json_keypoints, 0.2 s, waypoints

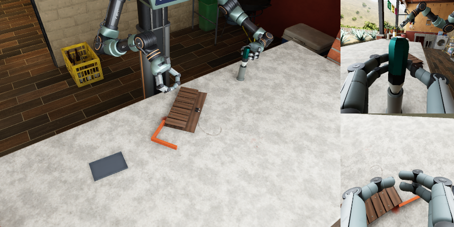R 547 -290 261, 71 14 -69, 18 -98 -1, 6, tips 0 -13 129, 12 11 130, -12 11 130. L 421 290 164, 26 -97 2, -97 -26 1, 27, tips 0 23 145, 12 -21 147, -12 -21 146. Base. Camera 1248 -774 964, -59 39 -70, 55 83 0
{"right": {"points": [462.6, -306.4, 344.2, 545.1, -277.1, 261.1, 549.8, -302.8, 260.9], "thumb": [0.0, -12.5, 129.3], "index": [11.5, 10.6, 130.4], "middle": [-11.5, 10.9, 130.5]}, "left": {"points": [390.7, 406.4, 161.5, 398.6, 284.4, 164.3, 444.1, 296.4, 163.9], "thumb": [0.0, 22.9, 144.9], "index": [11.5, -21.0, 146.5], "middle": [-11.5, -21.5, 146.0]}, "base": [0.0, 0.0, 0.000]}

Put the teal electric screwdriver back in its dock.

{"right": {"points": [462.5, -306.5, 344.2, 545.0, -277.1, 261.1, 549.7, -302.9, 260.9], "thumb": [0.0, -12.3, 129.1], "index": [11.5, 11.3, 130.5], "middle": [-11.5, 11.0, 130.4]}, "left": {"points": [390.6, 406.3, 157.5, 405.8, 286.2, 160.4, 436.7, 294.4, 160.2], "thumb": [0.0, -3.4, 133.7], "index": [11.5, 2.5, 136.8], "middle": [-11.5, 0.2, 137.3]}, "base": [0.0, 0.1, 0.000]}
